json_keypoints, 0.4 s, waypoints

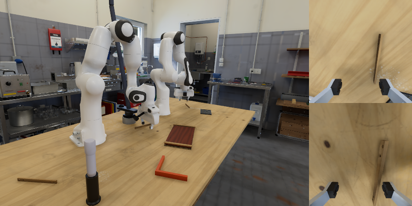R 179 -10 26, -5 1 -100, -97 24 5, 80. L 86 705 73, 0 0 -100, 75 66 0, 68. Camera 904 -930 464, -57 79 -23, 81 59 2
{"right": {"points": [184.8, -11.9, 145.8, 227.4, -22.3, 23.5, 130.8, 1.8, 28.4]}, "left": {"points": [86.1, 705.1, 193.5, 119.3, 734.4, 73.6, 53.0, 676.3, 73.4]}}

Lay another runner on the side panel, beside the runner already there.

{"right": {"points": [189.4, -14.1, 139.1, 232.5, -24.3, 16.9, 135.6, -0.1, 21.6]}, "left": {"points": [86.1, 704.9, 193.5, 118.6, 734.9, 73.5, 53.0, 676.0, 73.4]}}
